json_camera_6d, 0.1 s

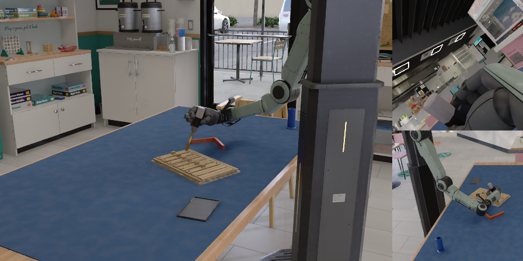R 7 -44 1876, -18 35 -92, -95 -29 7, 22, tips 17 36 148, 31 76 150, 9 78 150, -14 52 67. Base. Camera 637, -1 -96 -28
{"arm": {"position": [0.007, -0.044, 1.876], "rotation": [0.240, -0.892, -0.383, -0.955, -0.288, 0.073], "gripper": 0.022, "thumb": [0.017, 0.036, 0.148], "index": [0.031, 0.076, 0.150], "middle": [0.009, 0.078, 0.150], "ring": [-0.014, 0.052, 0.067]}, "base": [0.000, 0.000, 0.000]}

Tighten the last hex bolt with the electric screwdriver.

{"arm": {"position": [0.007, -0.051, 1.873], "rotation": [0.240, -0.893, -0.380, -0.955, -0.287, 0.070], "gripper": 0.008, "thumb": [0.022, 0.074, 0.132], "index": [0.028, 0.056, 0.143], "middle": [0.007, 0.058, 0.141], "ring": [-0.014, 0.052, 0.067]}, "base": [0.000, 0.000, 0.000]}
